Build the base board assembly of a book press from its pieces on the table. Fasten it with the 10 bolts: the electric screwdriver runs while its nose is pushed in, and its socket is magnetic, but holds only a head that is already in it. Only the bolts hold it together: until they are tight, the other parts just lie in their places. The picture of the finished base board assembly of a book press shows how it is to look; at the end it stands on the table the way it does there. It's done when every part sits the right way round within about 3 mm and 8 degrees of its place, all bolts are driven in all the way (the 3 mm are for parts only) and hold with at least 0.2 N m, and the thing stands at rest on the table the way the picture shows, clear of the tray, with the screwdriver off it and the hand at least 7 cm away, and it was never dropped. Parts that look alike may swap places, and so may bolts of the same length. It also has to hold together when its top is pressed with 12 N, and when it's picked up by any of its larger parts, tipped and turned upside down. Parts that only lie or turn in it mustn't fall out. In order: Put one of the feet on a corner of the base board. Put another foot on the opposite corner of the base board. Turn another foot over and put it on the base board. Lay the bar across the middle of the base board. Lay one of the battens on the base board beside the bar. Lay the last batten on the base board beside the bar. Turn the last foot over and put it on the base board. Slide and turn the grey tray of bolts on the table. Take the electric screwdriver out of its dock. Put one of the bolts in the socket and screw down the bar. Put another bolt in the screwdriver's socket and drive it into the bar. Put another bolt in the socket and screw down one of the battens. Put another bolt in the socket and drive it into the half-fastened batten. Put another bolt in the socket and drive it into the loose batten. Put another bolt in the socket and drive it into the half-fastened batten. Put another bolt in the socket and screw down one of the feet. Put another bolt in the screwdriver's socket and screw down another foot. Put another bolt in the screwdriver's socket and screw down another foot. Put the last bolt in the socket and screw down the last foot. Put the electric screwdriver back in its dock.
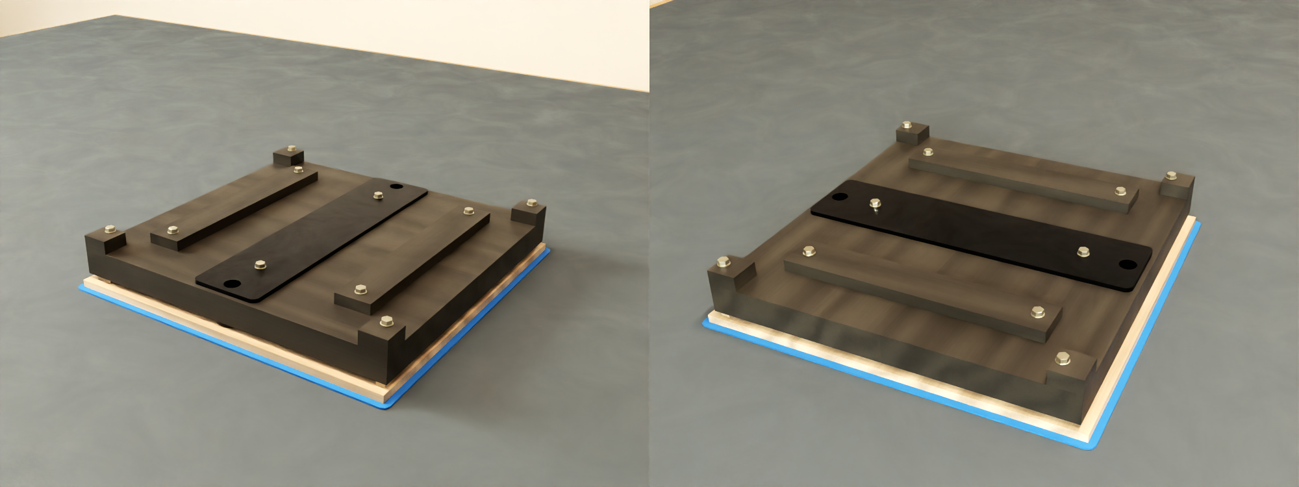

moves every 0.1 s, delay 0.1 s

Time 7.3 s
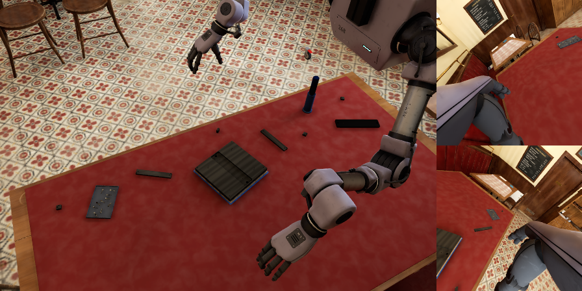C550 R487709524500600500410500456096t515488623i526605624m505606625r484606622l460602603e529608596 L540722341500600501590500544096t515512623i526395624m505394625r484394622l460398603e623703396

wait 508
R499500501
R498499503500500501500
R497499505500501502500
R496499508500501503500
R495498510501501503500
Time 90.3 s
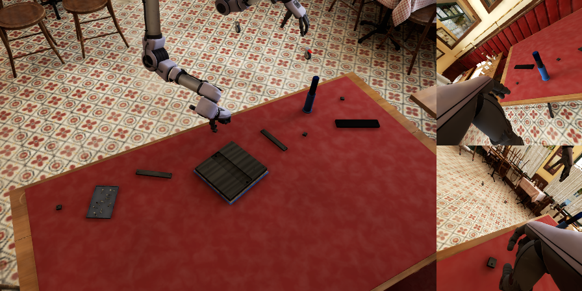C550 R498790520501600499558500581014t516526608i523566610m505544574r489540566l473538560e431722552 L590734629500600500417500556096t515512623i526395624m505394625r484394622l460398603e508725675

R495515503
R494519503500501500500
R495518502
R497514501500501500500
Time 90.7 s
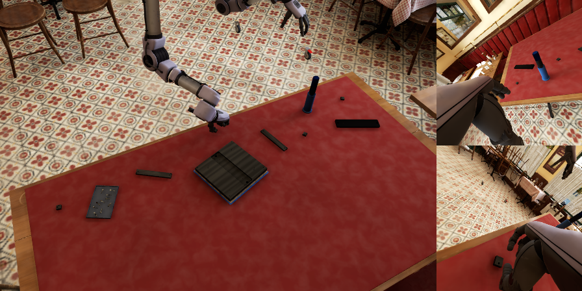C550 R496796521500600500559500580014t516526608i523566610m505544574r489540566l473538560e432722554 L590734629500600500417500556096t515512623i526395624m505394625r484394622l460398603e508725675

R499510501
R500509500
R500506500
hold
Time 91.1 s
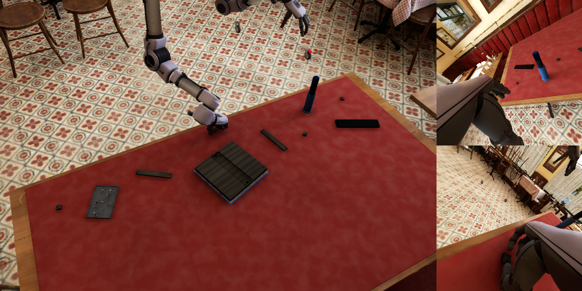C550 R496801521500600500560500580014t516526608i523566610m505544574r489540566l473538560e433722554 L590734629500600500417500556096t515512623i526395624m505394625r484394622l460398603e508725675

hold
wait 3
R500501500
R500502500
R500502500
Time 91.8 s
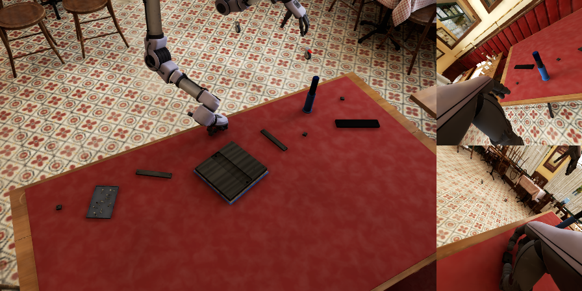C550 R495802521500600500560500580014t516526608i523566610m505544574r489540566l473538560e433722554 L590734629500600500417500556096t515512623i526395624m505394625r484394622l460398603e508725675

R500502500
R500503500
R500503500
R500500500
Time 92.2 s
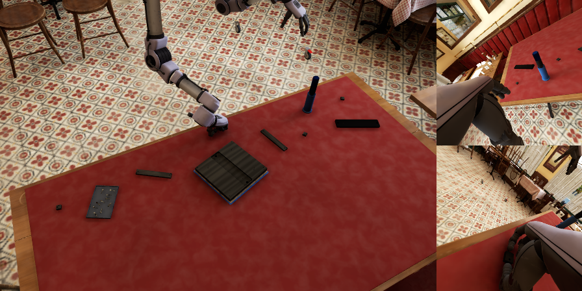C550 R495803521500600500560500580014t516526608i523566609m505544574r489540566l473538560e434722554 L590734629500600500417500556096t515512623i526395624m505394625r484394622l460398603e508725675

Ri500501501
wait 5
R500500500
hold
Rt500504500i500496500
Rt500505500i500495500
Ri500495500
Ri500495500
Rt500501500i500495500
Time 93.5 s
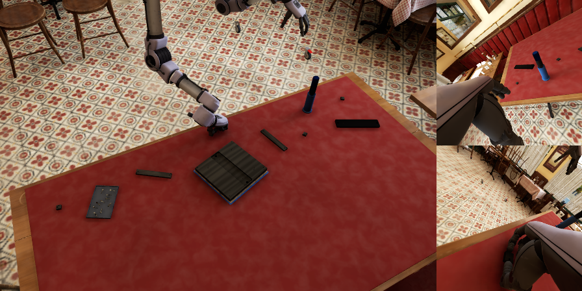C550 R495803521500600500560500580008t516530608i522562610m505544574r489540566l473538560e434722554 L590734629500600500417500556096t515512623i526395624m505394625r484394622l460398603e508725675

Rt500497500i500499500
Rt501503498i500496497m500500499r500500499l500500499
Rt501509496i499492495m500500497r500500497l500500497
Rt501513495i499489494
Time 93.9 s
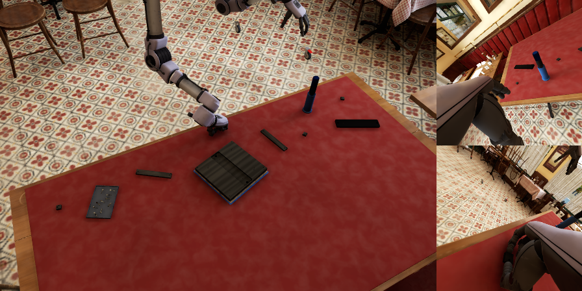C550 R495803521500600500560500580007t516529608i522559609m505544574r489540566l473538559e434722554 L590734629500600500417500556096t515512623i526395624m505394625r484394622l460398603e508725675

Rm500500497r500500497l500500497
Rt502513495i499488494m500500497r500500497
Ri499487493m500500497r500500497l500500498
Rm500500497r500500497l500500498
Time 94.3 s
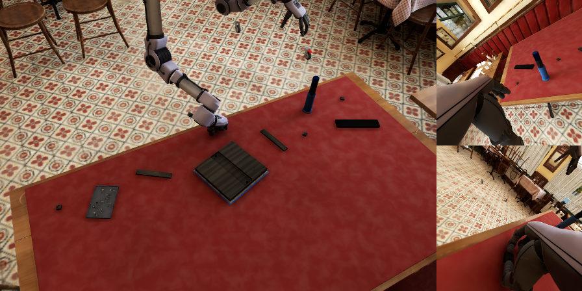C550 R495803521500600500560500580005t515531608i522559609m505544570r489540562l473538556e434722554 L590734629500600500417500556096t515512623i526395624m505394625r484394622l460398603e508725675

R500499500m500500497r500501497l500501498
Rm500500497r500501497l500501498
R500499500m500500497l500501498
Rm500500497r500501498
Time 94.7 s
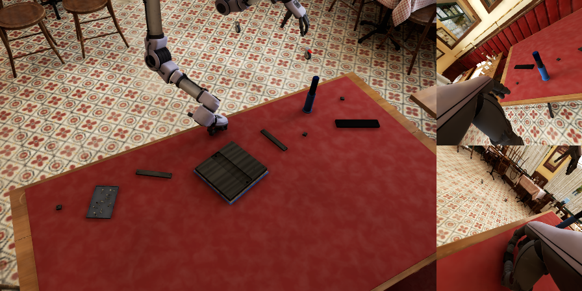C550 R495803521500600500560500580005t515531608i522558609m505544566r488541558l473538553e434722554 L590734629500600500417500556096t515512623i526395624m505394625r484394622l460398603e508725675

Rm500501498l500501499
Rr500501499l500501499
Rm500501499r500501499l500501499
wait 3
R500498500
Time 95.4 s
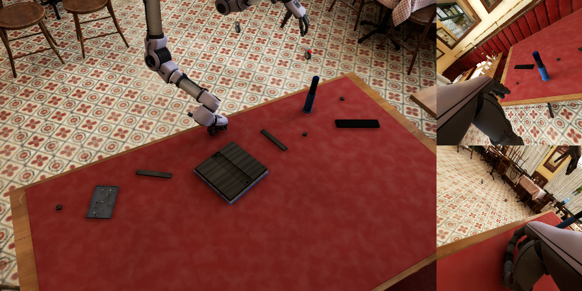C550 R495802521500600500560500580005t515531608i522558609m505545562r488543555l472540551e434722554 L590734629500600500417500556096t515512623i526395624m505394625r484394622l460398603e508725675

R500493500
R500488500
R499484500
R499478499500501500500
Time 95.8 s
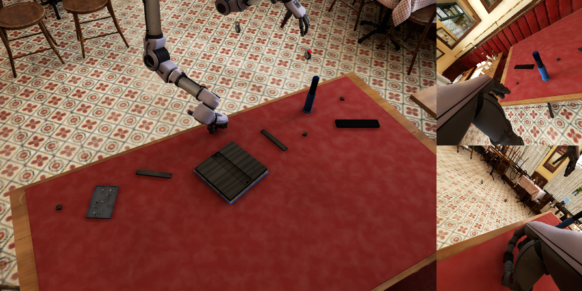C550 R496800521500600499560500580005t515531608i522558609m505545562r488543555l472540551e432722554 L590734629500600500417500556096t515512623i526395624m505394625r484394622l460398603e508725675

R498469496500503500500
R496466490500508500500
R493475480501517500500
R491488473501525499500
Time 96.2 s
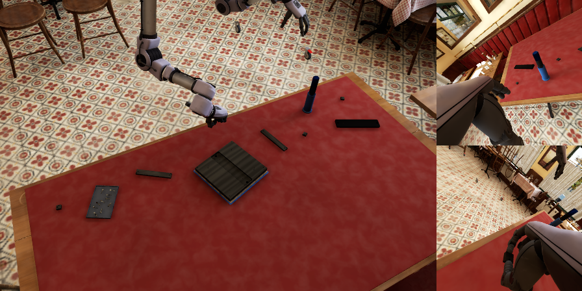C550 R494786518500600499567501574005t515531608i522558609m505545562r488543555l472540551e424721552 L590734629500600500417500556096t515512623i526395624m505394625r484394622l460398603e508725675

R491496470500528499500
R491500470500528499500
R490501469500528499500
R490500469500528499500
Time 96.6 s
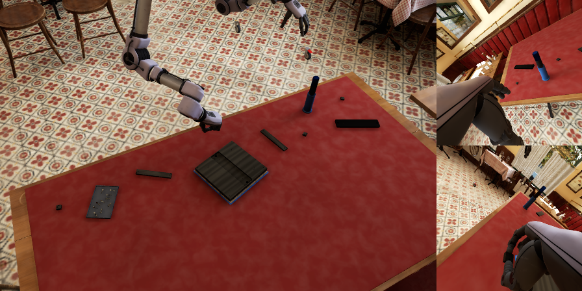C550 R491784507501600500589499546005t515531608i522558609m505545562r488543555l472540551e413716546 L590734629500600500417500556096t515512623i526395624m505394625r484394622l460398603e508725675

R490500468499528499500
R490500469499528499500
R490500469499528499500
R490500470499527499500
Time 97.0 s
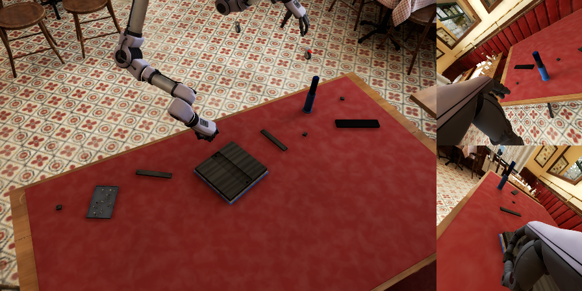C550 R486784492502600499600498500005t515531608i522558609m505545562r488543555l472540551e406713543 L590734629500600500417500556096t515512623i526395624m505394625r484394622l460398603e508725675

R491501470499527499500
R491501470499528500500
R491501469499529500500
R491500470499528500500
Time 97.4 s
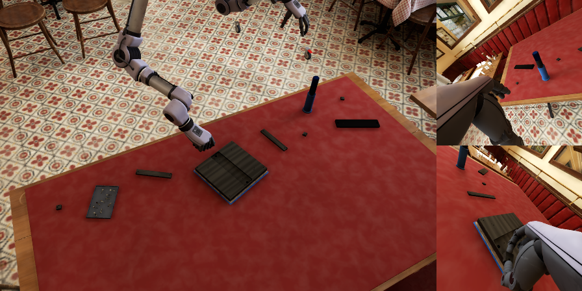C550 R482783479502600498592497460005t515531608i522558609m505545562r488543555l472540551e404712543 L590734629500600500417500556096t515512623i526395624m505394625r484394622l460398603e508725675

R491500469499528500500
R491501470499527500500
R491502472499526500500
R492504475499523500500
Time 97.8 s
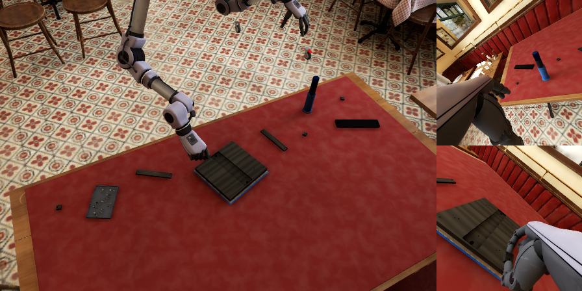C550 R478783466502600498568497427005t515531608i522558609m505545562r488543555l472540551e408714543 L590734629500600500417500556096t515512623i526395624m505394625r484394622l460398603e508725675

R495512483499515500500
R497518491499508500500
R499519497499504501500
R500515499
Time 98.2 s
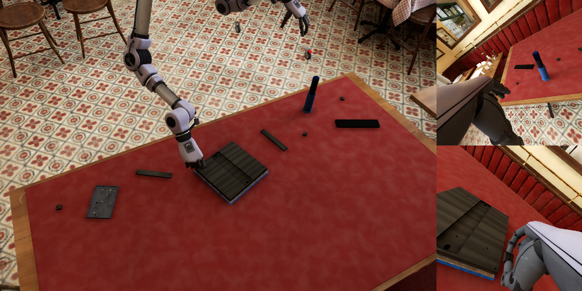C550 R476789460502600497553496415005t515531608i522558609m505545562r488543555l472540551e415716543 L590734629500600500417500556096t515512623i526395624m505394625r484394622l460398603e508725675

R500508500
hold
hold
hold
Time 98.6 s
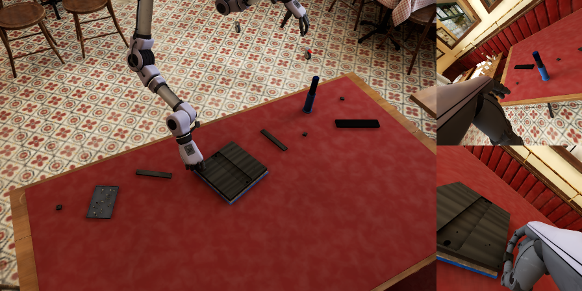C550 R476792460502600496552496415005t515531608i522558609m505545562r488543555l472540551e418717544 L590734629500600500417500556096t515512623i526395624m505394625r484394622l460398603e508725675

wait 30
Ri499488493
hold
hold
hold
hold
hold
hold
hold
hold
hold
hold
hold
R500501501500500499500
R501504503501499499500
R501507506501499499500
R501507506501499499500
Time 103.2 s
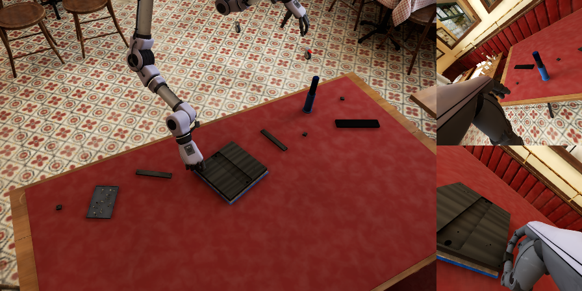C550 R476792460502600497553496415005t515531608i522558609m505545562r488543555l472540551e418717544 L590734629500600500417500556096t515512623i526395624m505394625r484394622l460398603e508725675

R500506505
R500504501
R500503499
R501502499
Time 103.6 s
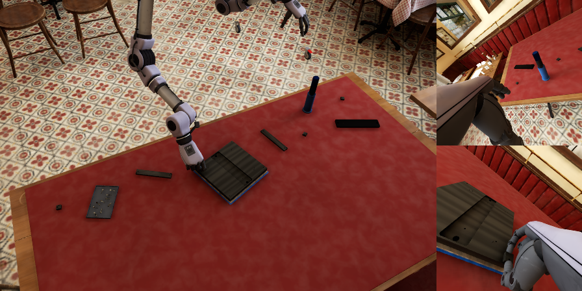C550 R477795462503600498553496415005t515531608i522558609m505545562r488543555l472540551e418717545 L590734629500600500417500556096t515512623i526395624m505394625r484394622l460398603e508725675

R500502499
R500503499
hold
hold
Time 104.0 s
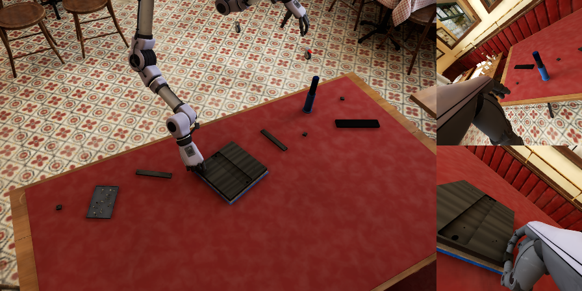C550 R477796462503600498553496415005t515531608i522558609m505545562r488543555l472540551e420718545 L590734629500600500417500556096t515512623i526395624m505394625r484394622l460398603e508725675

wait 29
Rt502511496i499490495
Rt501504498i500496498
Rt500499500i500501500
hold
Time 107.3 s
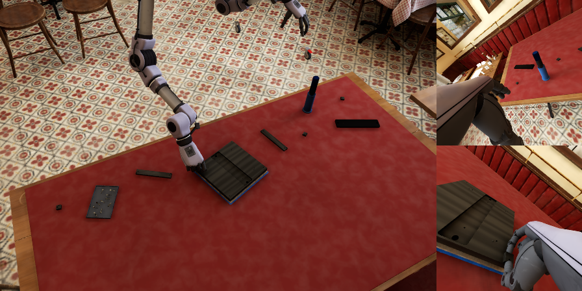C550 R477796462503600498553496415005t515531608i522558609m505545562r488543555l472540551e420718545 L590734629500600500417500556096t515512623i526395624m505394625r484394622l460398603e508725675

R500501500t500499500i500501500
Rt500499500i500501500
Rt500497500i500503500
Rt501493501i501509500m500499503r500499503l500499502
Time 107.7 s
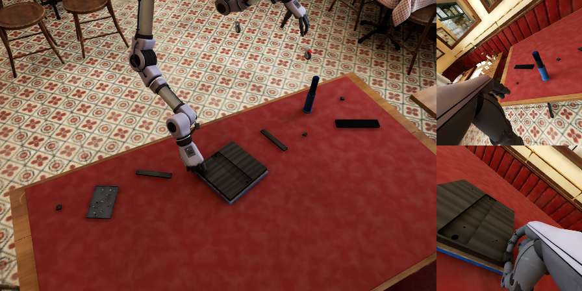C550 R477796461503600498553496415008t515529608i522559609m505545562r488543555l472540551e420718545 L590734629500600500417500556096t515512623i526395624m505394625r484394622l460398603e508725675

Rt501495500i501508500m500499506r500498506l500499504
Rt501498500m500500506r500498508l500499504
Rt500501500i500501500m500500506l500499505
Rm500500505r500499504l500499504
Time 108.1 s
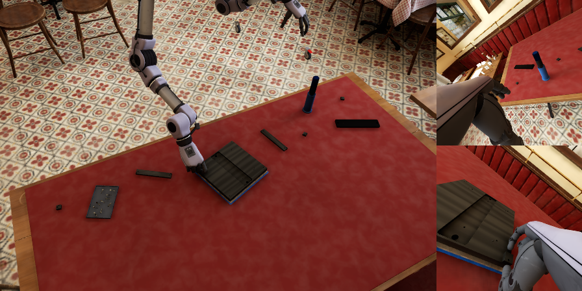C550 R477796461503600498553496415018t515523608i523568609m505544568r489541561l473539554e420718545 L590734629500600500417500556096t515512623i526395624m505394625r484394622l460398603e508725675

Rt500501500m500499504l500499503
Rr500500502l500499502
hold
Rm500500501l500500501
hold
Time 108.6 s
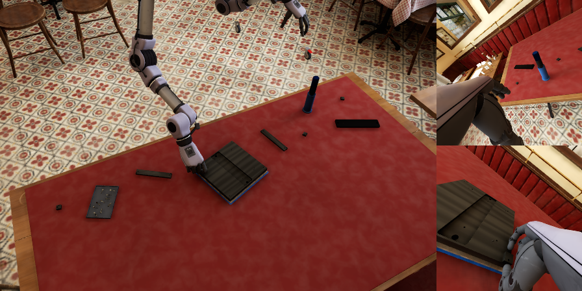C550 R477796461503600498553496415016t515525608i523568609m505543574r489540566l473537560e420718545 L590734629500600500417500556096t515512623i526395624m505394625r484394622l460398603e508725675

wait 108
Lm500508500r500502500
Lm500530494r502525500l502510504
Lm500552474r505555484l508539504
Li500501500m500549454r504557458l512560482
Lm500528459r502535447l509549455
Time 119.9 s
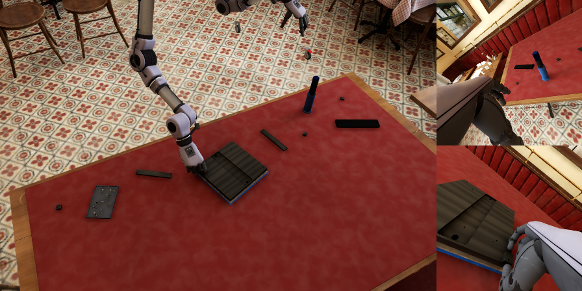C550 R477796461503600498553496415016t515525608i523568609m505543574r489540566l473537560e420718545 L590734629500600500417500556085t515512623i526395624m505429616r487425620l464415609e508725675

Lr500509467l504521459
Lm500501493r500501486l500501479
Lr500500496l500500494
Lm500500499l500500495
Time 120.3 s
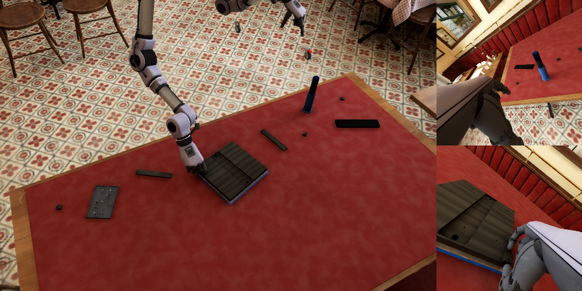C550 R477796461503600498553496415016t515525608i523568609m505543574r489540566l473537560e420718545 L590734629500600500417500556071t515512623i526396624m505457575r489459569l473463564e508725675

hold
hold
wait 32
R500499500
R500494500
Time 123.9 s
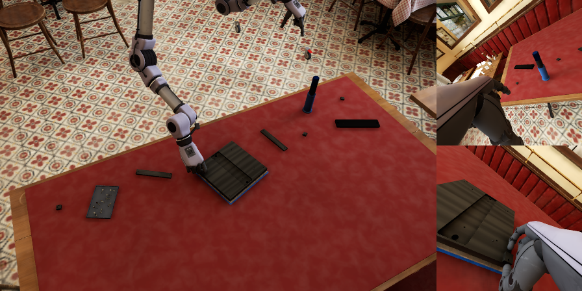C550 R477796461503600498553496415016t515525608i523568609m505543574r489540566l473537560e420718545 L590734629500600500417500556071t515512623i526396624m505456574r489460567l473463559e508725675

R500487500
R500478500
R501472502
R507467511501497500500
